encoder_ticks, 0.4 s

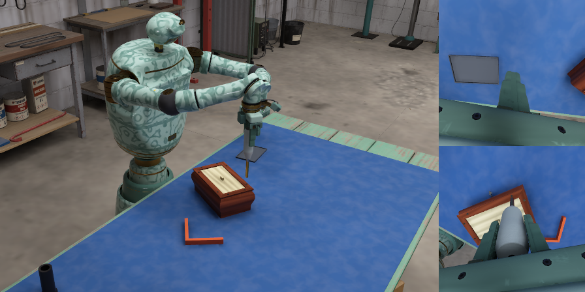R joints 105 14 -76 51 133 -132 33, 634 -144 285, 0 1 -100, 79 -61 -1, 37. L joints 88 32 -75 98 124 -124 -76, 511 139 174, 0 1 -100, -7 -100 -1, 0. Torso joints 271. Base. Camera 1437 -1563 1087, -49 74 -45, 83 56 2
3246,2206,1186,2626,3558,542,2421,37,3050,2408,1198,3164,3462,632,1181,0,271,0,0,2048

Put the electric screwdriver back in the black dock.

3246,2208,1187,2626,3559,541,2420,27,3051,2405,1197,3162,3463,631,1182,0,271,-1,-13,2048
